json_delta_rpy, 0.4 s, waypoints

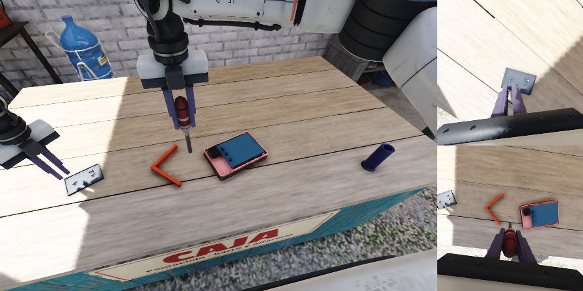R 510 1 246, 0 -1 -100, 0 -100 1, 30. L 544 403 77, -1 0 -100, 75 -66 0, 11. Base. Camera 146 -15 565, 64 -13 -76, -20 -98 0

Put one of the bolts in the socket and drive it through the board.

{"right": {"position": {"x": -0.6, "y": -0.1, "z": 1.6}, "grip": 0.00}, "left": {"position": {"x": 5.3, "y": -1.6, "z": -8.5}, "rotation": {"roll": 0.0, "pitch": 0.0, "yaw": 27.6}}}
